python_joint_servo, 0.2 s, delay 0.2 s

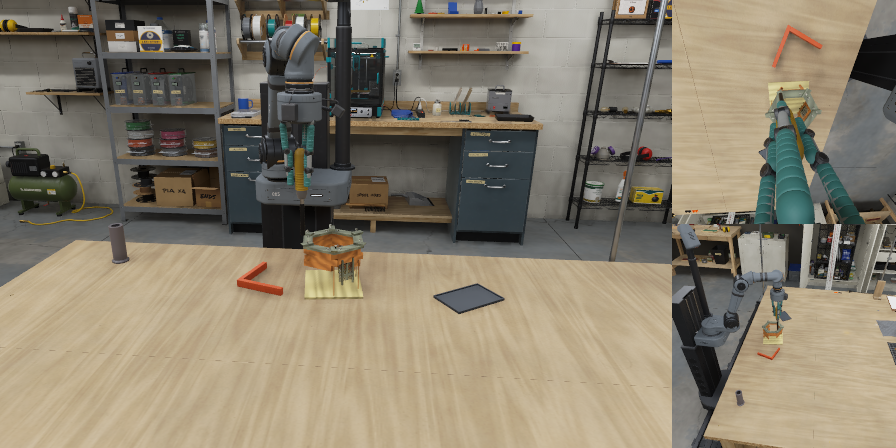R joints -1 -20 13 79 -34 107 28, 528 119 299, 0 -1 -100, -66 -75 0, 32. Torso joints 679. Base. Camera 1675 315 595, -94 -9 -33, -10 100 0
arm.servo_j([-0.015, -0.348, 0.225, 1.384, -0.599, 1.864, 0.491])
arm.gripper.move(0.032)
torso.move(0.679)
base.move(0.000, 0.000, 0.000)

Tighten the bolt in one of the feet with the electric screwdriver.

arm.servo_j([-0.044, -0.357, 0.234, 1.397, -0.598, 1.839, 0.543])
arm.gripper.move(0.020)
